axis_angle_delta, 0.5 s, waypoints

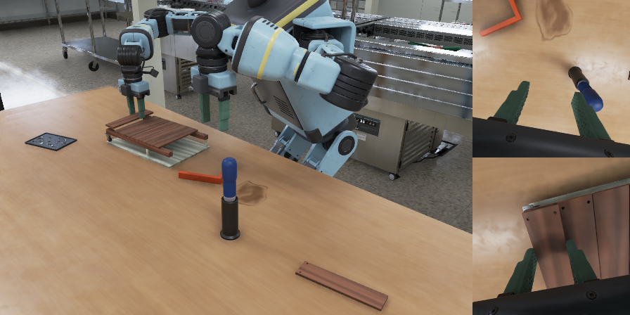R 496 -213 79, -1 -1 -100, -45 89 0, 42. L 434 387 252, 0 0 -100, -25 97 0, 60. Base. Camera 777 1259 619, -37 -82 -44, -91 42 0

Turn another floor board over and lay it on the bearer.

right position: 0.1 0.0 -0.5; rotation: 0.57 -0.77 -0.27 0.1; gripper: 3.4
left position: 0.0 0.0 0.0
base: 0.0 0.0 0.0
